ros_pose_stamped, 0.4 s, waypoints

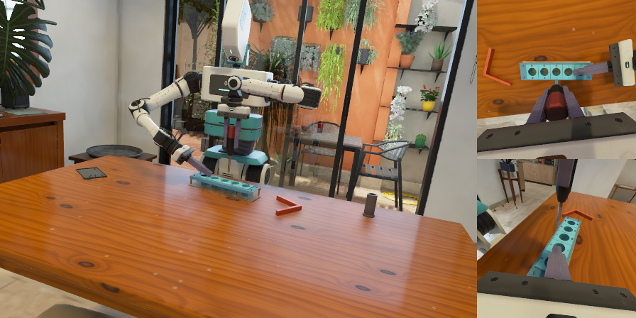R 364 28 65, -15 86 -49, 98 17 0, 0. L 343 111 203, -1 1 -100, 2 -100 -1, 34. Base. Camera 1725 634 500, -92 -32 -23, -35 93 10
right_pose: {position: {x: 0.3636, y: 0.0282, z: 0.0651}, orientation: {x: -0.556, y: -0.662, z: -0.323, w: 0.386}}
right_gripper: {position: 0.0000}
left_pose: {position: {x: 0.3434, y: 0.1111, z: 0.2032}, orientation: {x: -1.000, y: -0.012, z: 0.007, w: 0.003}}
left_gripper: {position: 0.0343}
base: {forward: 0.0000, left: 0.0000, turn_left: 0.000}

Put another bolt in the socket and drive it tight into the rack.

right_pose: {position: {x: 0.3637, y: 0.0282, z: 0.0618}, orientation: {x: -0.557, y: -0.662, z: -0.323, w: 0.384}}
right_gripper: {position: 0.0010}
left_pose: {position: {x: 0.3454, y: 0.1113, z: 0.2012}, orientation: {x: -1.000, y: -0.012, z: 0.008, w: 0.004}}
left_gripper: {position: 0.0000}
